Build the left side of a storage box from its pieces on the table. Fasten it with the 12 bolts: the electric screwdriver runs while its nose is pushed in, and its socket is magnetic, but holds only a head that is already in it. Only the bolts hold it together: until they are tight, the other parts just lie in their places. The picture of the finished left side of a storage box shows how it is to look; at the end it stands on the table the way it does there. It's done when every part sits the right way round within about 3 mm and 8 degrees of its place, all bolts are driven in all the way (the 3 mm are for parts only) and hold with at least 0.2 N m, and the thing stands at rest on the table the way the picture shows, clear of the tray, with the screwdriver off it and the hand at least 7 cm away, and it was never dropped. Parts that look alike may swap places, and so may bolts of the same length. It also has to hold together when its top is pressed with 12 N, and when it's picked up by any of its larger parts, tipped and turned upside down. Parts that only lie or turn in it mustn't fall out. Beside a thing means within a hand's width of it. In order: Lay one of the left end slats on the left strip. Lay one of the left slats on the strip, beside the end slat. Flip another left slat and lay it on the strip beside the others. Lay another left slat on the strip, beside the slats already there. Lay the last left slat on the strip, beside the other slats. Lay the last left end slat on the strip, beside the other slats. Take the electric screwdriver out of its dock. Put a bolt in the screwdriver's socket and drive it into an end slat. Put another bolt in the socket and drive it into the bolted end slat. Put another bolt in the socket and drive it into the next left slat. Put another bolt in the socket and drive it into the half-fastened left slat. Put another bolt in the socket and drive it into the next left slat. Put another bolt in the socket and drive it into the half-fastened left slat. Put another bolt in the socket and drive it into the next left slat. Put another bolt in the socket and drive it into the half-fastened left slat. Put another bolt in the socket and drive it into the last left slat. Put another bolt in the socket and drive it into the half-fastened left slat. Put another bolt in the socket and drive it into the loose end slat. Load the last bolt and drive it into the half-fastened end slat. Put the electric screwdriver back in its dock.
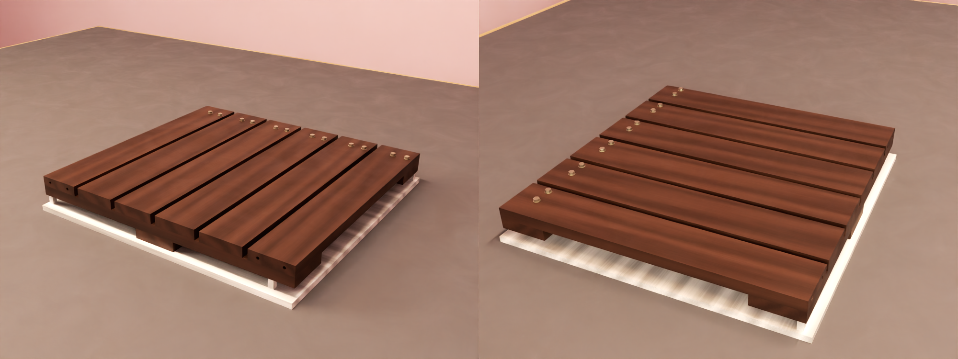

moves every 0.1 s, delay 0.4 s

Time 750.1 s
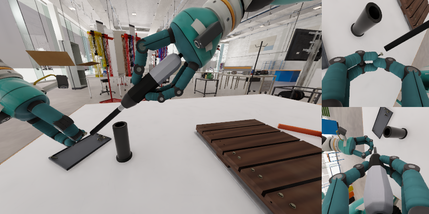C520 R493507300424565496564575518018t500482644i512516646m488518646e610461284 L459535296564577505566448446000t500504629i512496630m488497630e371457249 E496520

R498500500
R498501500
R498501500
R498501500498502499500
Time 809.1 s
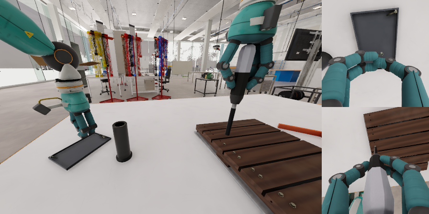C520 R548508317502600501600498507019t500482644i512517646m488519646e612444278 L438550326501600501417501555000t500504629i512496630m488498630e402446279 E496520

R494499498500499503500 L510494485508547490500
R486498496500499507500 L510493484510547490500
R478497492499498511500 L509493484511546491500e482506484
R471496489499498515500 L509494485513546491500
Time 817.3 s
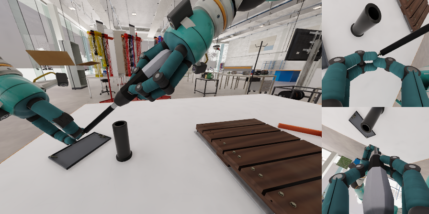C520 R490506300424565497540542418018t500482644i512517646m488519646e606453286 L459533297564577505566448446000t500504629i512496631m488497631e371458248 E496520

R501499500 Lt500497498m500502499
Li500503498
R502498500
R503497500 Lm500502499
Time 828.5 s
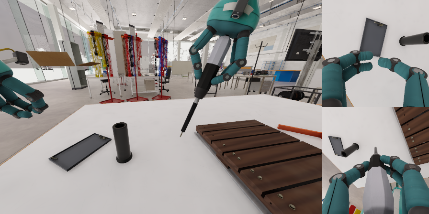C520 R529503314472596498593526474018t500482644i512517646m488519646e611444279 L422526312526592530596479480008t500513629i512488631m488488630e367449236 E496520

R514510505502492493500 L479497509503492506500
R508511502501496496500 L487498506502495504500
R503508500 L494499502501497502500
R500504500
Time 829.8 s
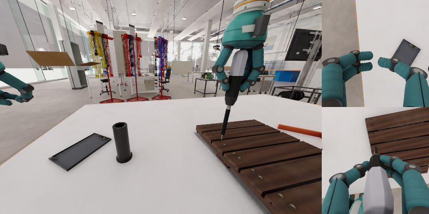C520 R548509320501600501600499507018t500482644i512517646m488519646e610445280 L400522322497591542600500508008t500513629i512488631m488488630e367448235 E496520

hold
hold
hold
hold
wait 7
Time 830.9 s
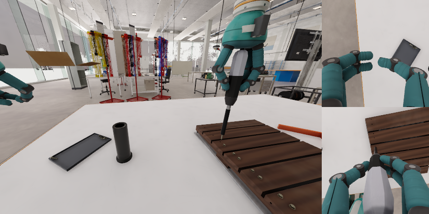C520 R548509320501600501600499507018t500482644i512517646m488519646e610445280 L400522322497591542600500508008t500513629i512488631m488488630e367448235 E496520

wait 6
R500500501
R500502502e498498501
R499503502
R499502501
R500502501
R500503500
R500503499
R500503499
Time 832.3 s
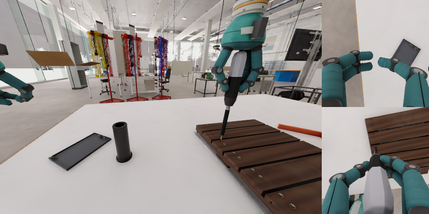C520 R547510321501600501600499508018t500482644i512517646m488519646e610444280 L400521322497591542600500508008t500513629i512488631m488488630e367448235 E496520

R500503499
hold
R500500500
R500500500
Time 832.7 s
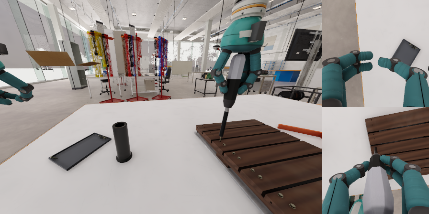C520 R547512321501600501600499508018t500482644i512517646m488519646e610445280 L400521322497591542600500508008t500513629i512488631m488488630e367448235 E496520

hold
hold
hold
hold
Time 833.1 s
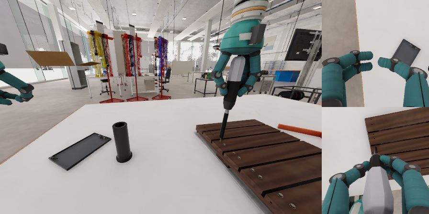C520 R547513321501600501600499507018t500482644i512517646m488519646e610445281 L400521322497591542600500508008t500513629i512488631m488488630e367448235 E496520

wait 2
Rm500478491
R500500500t500526487i500479491
R500501500t500525487m500479491
R500503500t500525488i500480492m500479492
R500506500t500521490i500483493m500482493
R500506500t500509497i500493498m500492498
R500503500t500499500i500501500m500501500
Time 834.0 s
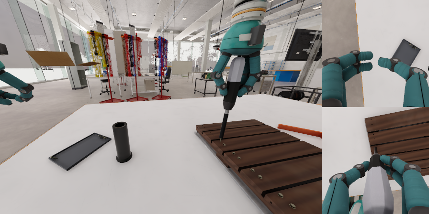C520 R547513321501600501600499507018t500482644i512517646m488519646e610445281 L400521322497591542600500508008t500513629i512488631m488488630e367448235 E496520

R500503500t500498500i500501500m500501500
Rt500500501
R500503500t500512496i500490497m500490497
Rt500524490i500482494m500481494
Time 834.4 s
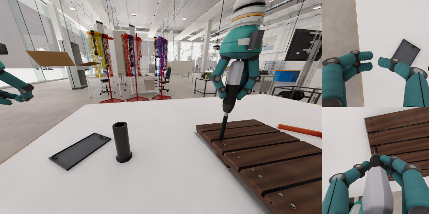C520 R547515321501600502600499508020t500481644i512517646m488519646e610446281 L400521322497591542600500508008t500513629i512488631m488488630e367448235 E496520

Rt500529485i500477491m500476491
R501503499t500527485i500478491m500477491
Rt500526487i500480492m500479492
Rt500525487
R500504500t500524488i500481492m500480493
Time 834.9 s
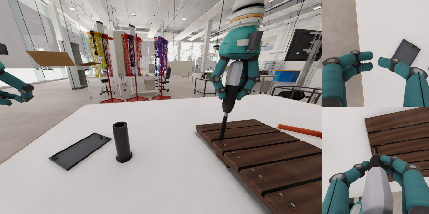C520 R547515321501600502600499508019t500482645i512517646m488520646e610447281 L400521322497591542600500508008t500513629i512488631m488488630e367448235 E496520

R500506500
R501506500
R501506500i500481493
R501506499t500523489
R501506499i500482493
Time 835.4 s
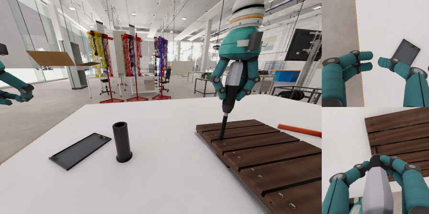C520 R547516321501600502600499508019t500482644i512517646m488519646e610447281 L401521322497591542600500508008t500513629i512488631m488488630e367448235 E496520

R501507499m500481493
hold
hold
hold
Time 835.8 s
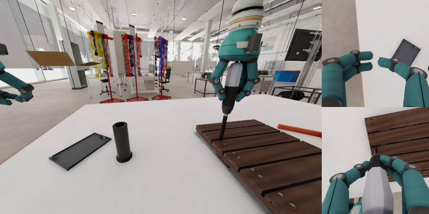C520 R547516321501600502600499508019t500482644i512517646m488519646e610447282 L400521322497591542600500508008t500513629i512488631m488488630e367448235 E496520

hold
R502507500
hold
R501508499
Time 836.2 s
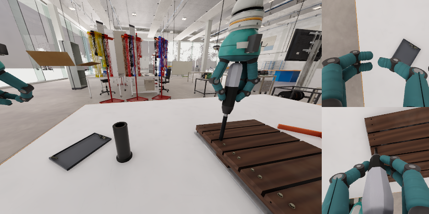C520 R547516321501600502600499508019t500482644i512517646m488519646e610447282 L400521322497591542600500508008t500513629i512488631m488488630e367448235 E496520

hold
hold
hold
hold
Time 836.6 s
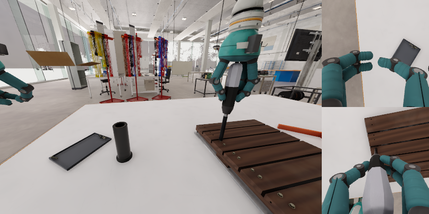C520 R547516321501600502600499508019t500482644i512517646m488519646e610447282 L401521322497591542600500508008t500513629i512488631m488488630e367448235 E496520

hold
R502508499
hold
hold
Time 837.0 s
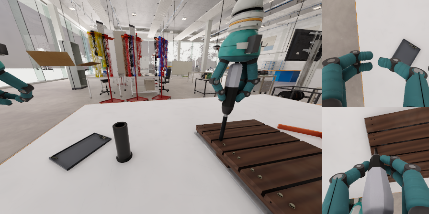C520 R547517321501600502600499508019t500482644i512517646m488519646e610447282 L400521322497591542600500508008t500513629i512488631m488488630e367448235 E496520

R501509500
hold
hold
hold
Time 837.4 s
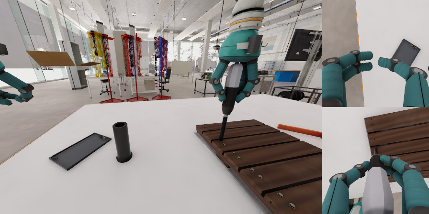C520 R547517321501600502600499508019t500482644i512517646m488519646e610447281 L400521322497591542600500508008t500513629i512488631m488488630e367448235 E496520

R502509499
hold
R501510499
hold
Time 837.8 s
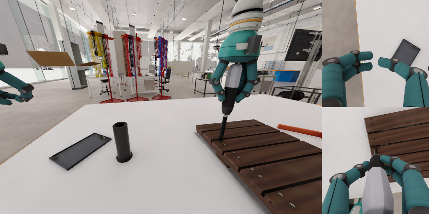C520 R547517321501600502600499508019t500482644i512517646m488519646e610447282 L400521322497591542600500508008t500513629i512488631m488488630e367448235 E496520

hold
hold
hold
R501510499
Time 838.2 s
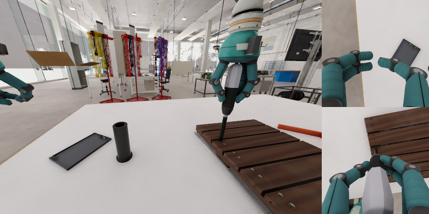C520 R547517321501600502600499508019t500482644i512517646m488519646e610447282 L400521322497591542600500508008t500513629i512488631m488488630e367448235 E496520

hold
R501510499
hold
R501511499
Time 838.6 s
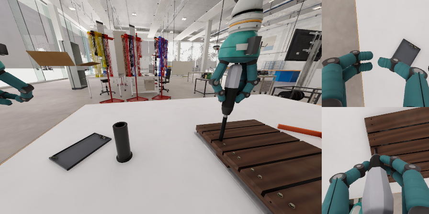C520 R547517321501600502600499508019t500482644i512517646m488519646e610448282 L400521322497591542600500508008t500513629i512488631m488488630e367448235 E496520

hold
hold
R502511499
hold
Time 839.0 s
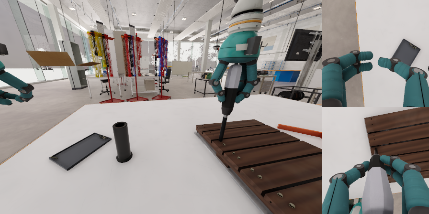C520 R547517321501600502600499508019t500482644i512517646m488519646e610448282 L401521322497591542600500508008t500513629i512488631m488488630e367448235 E496520

R502512499
hold
hold
hold
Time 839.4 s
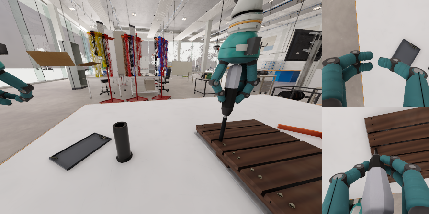C520 R547517321501600502600499508019t500482644i512517646m488519645e610448282 L400521322497591542600500508008t500513629i512488631m488488630e367448235 E496520

R502512500
R502513500
hold
hold
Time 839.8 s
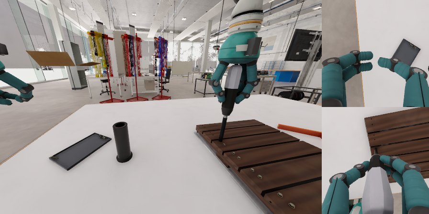C520 R547518321501600502600499508019t500482644i512517646m488519645e610448282 L400521322497591542600500508008t500513629i512488631m488488630e367448235 E496520

hold
R501513499
hold
hold
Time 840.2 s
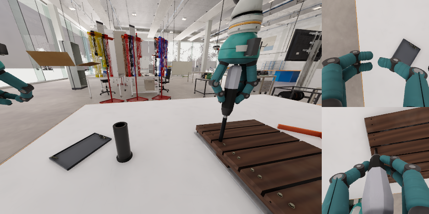C520 R547518321501600502600499508019t500482644i512517646m488519645e610448282 L400521322497591542600500508008t500513629i512488631m488488630e367448235 E496520

hold
hold
hold
Rt500524488i500481492m500480493
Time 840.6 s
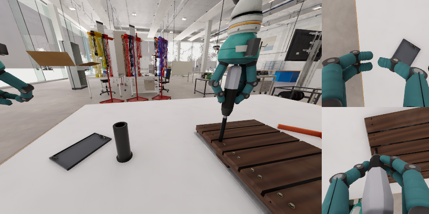C520 R547518321501600502600499508019t500482644i512517646m488519645e610448282 L400521322497591542600500508008t500513629i512488631m488488630e367448235 E496520

hold
hold
Rm500480493
hold
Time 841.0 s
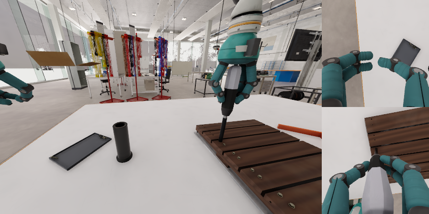C520 R547518321501600502600499508019t500482644i512517646m488520645e610448282 L401521322497591542600500508008t500513629i512488631m488488630e367448235 E496520

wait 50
Lt500501501i500499500m500499501
R502511499 L503503502499500500500t500502501i500498500m500498501
R502510499 L507507504497498500500t500501500i500499500m500499500
R501507500 L514513508494496500500t500507500i500493500m500493500
R501503500 L522519511491494500500t500504500i500496500m500496500e514504537
R501497499t500527486i500479491m500478491 L529524514488492500500t500508500i500492500m500492500
R501489499i500478490m500477491 L533526517486490501500t500508500i500492500m500492500
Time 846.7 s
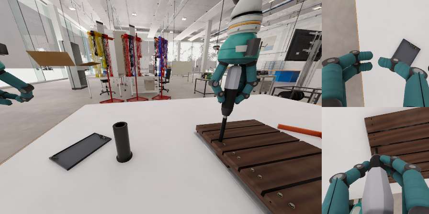C520 R547518321501600502600499508018t500483644i512517645m488520645e610448282 L401522322497591542600500508010t500514630i512487631m488487631e367448235 E496520

R501485500t500527485 L536531516484489501500
R500480500 L537532516485489501500t500507501i500492501m500492501
R500484500 L534532514486490502500t500505501i500495500m500495500e541519547
R500488500e499493499 L529528513488491502500t500505502i500494504m500494504
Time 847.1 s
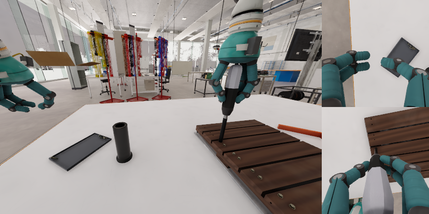C520 R547517321501600502600499507019t500482644i512517646m488520646e610447281 L409529326494595530599501517021t500520630i512482631m488482631e373451250 E496520

R500494500499500500500 L522520511491493502500t500505499i500495499m500495499
L515511508494496501500t500507505i500488510m500488510
L508508504497498500500t500511512i500491511m500491511
Lt500511513
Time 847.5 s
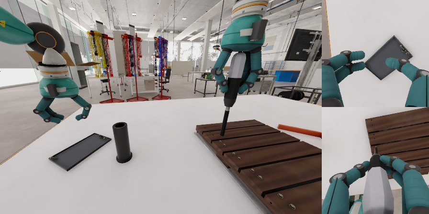C520 R547510321501600502600499508018t500482644i512517646m488519646e610445280 L425543332489599506595509531039t500528630i512473631m488473631e390459272 E496520

R500500500 Li500496505m500496505
hold
hold
hold
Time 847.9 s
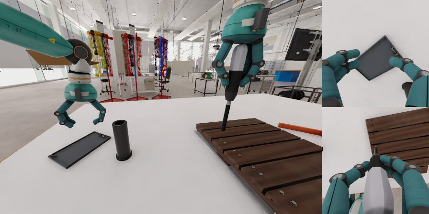C520 R547507325501600501600499508018t500482644i512517646m488519646e609443284 L431547340487599495592514537059t500537636i512461640m488461640e399463285 E496520

hold
hold
hold
hold
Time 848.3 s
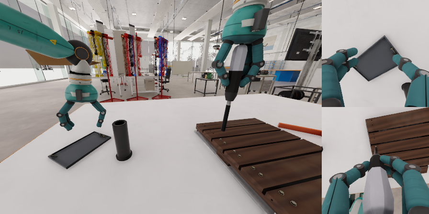C520 R547507325501600501600499508018t500482644i512517646m488519646e609443284 L431548340488599495592513537070t500544645i512457645m488457645e399463285 E496520

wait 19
L500501500
L500504500
L500509500500501500500
L501515501500502500500
L501517501500502500500
L500514500500502501500
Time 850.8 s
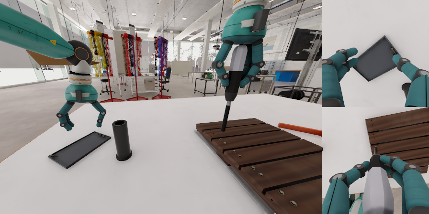C520 R547508325501600501600499508018t500482644i512517646m488519646e609443284 L431548340488599495592513537070t500544645i512457645m488457645e399464285 E496520

L499509499
L497505499
L494503498
L492502497
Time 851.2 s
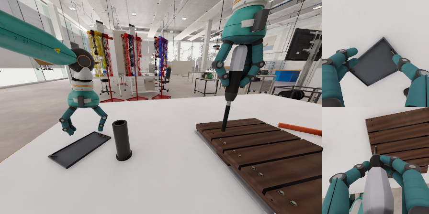C520 R547508325501600501600499508018t500482644i512517646m488519646e609443284 L432554340487599495593514535070t500544645i512457645m488457645e400467286 E496520

L490502496
L489502495
L489502495
L489501496
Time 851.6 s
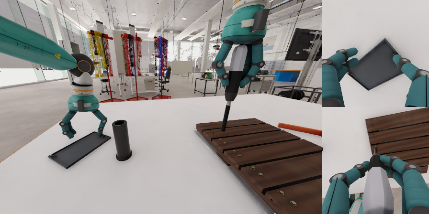C520 R547508325501600501600499508018t500482644i512517646m488519646e609443284 L430556340487599495593514534071t500545644i512457645m488457645e400468285 E496520

L492499497500499500500t500499499i500500499
L496493499500498500500
L500490500501493500500t500496496i500503497m500503497
L505491502503484499500t500494500i500505500m500505499
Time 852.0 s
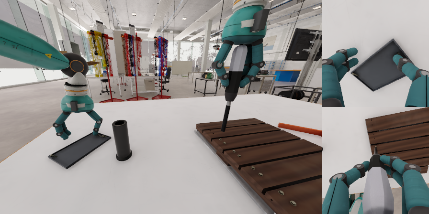C520 R547508325501600501600499508018t500482644i512517646m488519646e609443284 L426556338487599496593514534071t500545644i512457645m488457645e397468283 E496520

L509494503504476498500t500486498i500511499m500511498
L511497503505469498500t500478495i500517497m500517497e503496501
L512498503506465498500t500473490i500521494m500521494
L512498504506463497500t500481492
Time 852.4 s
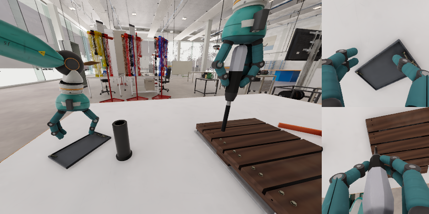C520 R547508325501600501600499508018t500482644i512517646m488519646e609443284 L424554337487599496591513539068t500543643i512458644m488458645e395466282 E496520

L512500503505463496500t500492495i500508496m500508496
L512499504505463496500t500498496i500509490m500509490
L511500504504463496500t500494488i500512484m500512484
L511500504504463495500t500494486i500509488m500509488
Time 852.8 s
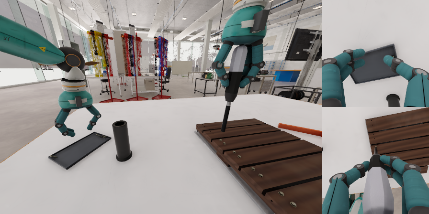C520 R547507321501600501600499508018t500482644i512517646m488519646e610442280 L429552335492600499566507575028t500520638i512475641m488475641e396464278 E496520

L511499504503464494500t500502501i500500501m500500501e501498501
L511499503503465495500t500505507
L510499503502470496500
L507499502501478496500
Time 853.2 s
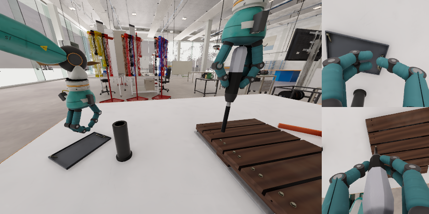C520 R547508321501600501600499508018t500482644i512517646m488519646e610442280 L435552337497600503517498599003t500509628i512489629m488489629e396465278 E496520

L503499501501487497500m500499501
hold
L500500500500499500500
hold
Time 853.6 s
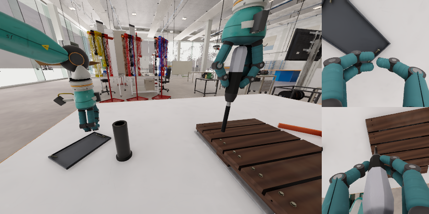C520 R547507321501600501600499508018t500482644i512517646m488519646e610442280 L439551338502600507467494594004t500511629i512490630m488490630e397464279 E496520

L500500500
hold
hold
hold
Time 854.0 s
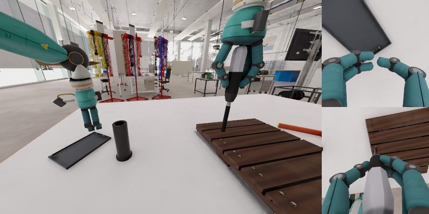C520 R547507321501600501600499508018t500482644i512517646m488519646e610442280 L440551339503600508456494589005t500512630i512490630m488489630e397465279 E496520

hold
hold
hold
hold
hold
hold
hold
hold
hold
hold
hold
hold
hold
hold
hold
hold
hold
hold
Rt500527486
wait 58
Lt500503499i500497500m500498500
L499499500500504501500
L498498499499510502500t500503500i500497500m500497500
L496498498498519503500t500506500i500493500m500493500
L495498497497528504500t500503500i500497500m500497500
L493497495495536505500t500510500i500490500m500490500
L492496494494541505500t500502500i500498500m500498500
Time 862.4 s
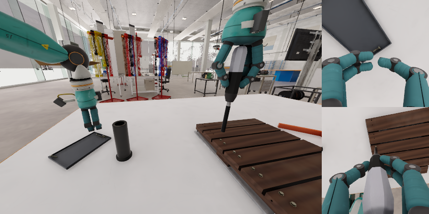C520 R547507321501600501600499508018t500482644i512517646m488519646e610442280 L440551339503600508458494590009t500514629i512488630m488488630e397465279 E496520

L492496495493543504500t500509500i500491500m500490500
L493496496493543503500t500502500i500498500m500498500
L493496496493539503500t500509501i500490500m500491500e506497503
L494497496493534502500t500501500i500498500m500499500
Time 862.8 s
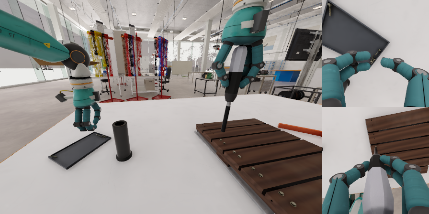C520 R547507321501600501600499508018t500482644i512517646m488519646e610442280 L438550337499600502496498600020t500519629i512482630m488482631e397464279 E496520

L495498497495525501500t500508501i500491502m500491502
L497500497496516501500t500509507i500485513m500485513
Lt500514514i500489513m500488513
L500499500500502500500t500512513i500494509
